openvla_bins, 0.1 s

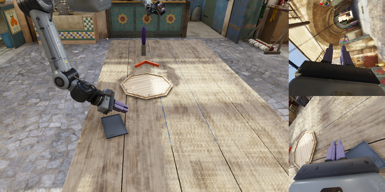R -89 59 861, 76 37 53, -2 83 -56, 6. L 117 -609 1298, 4 35 -94, 59 75 31, 27. Base. Camera 595, 1 -84 -54

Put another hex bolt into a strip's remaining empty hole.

129 123 132 139 133 138 0 128 128 128 128 128 128 72 128 128 128
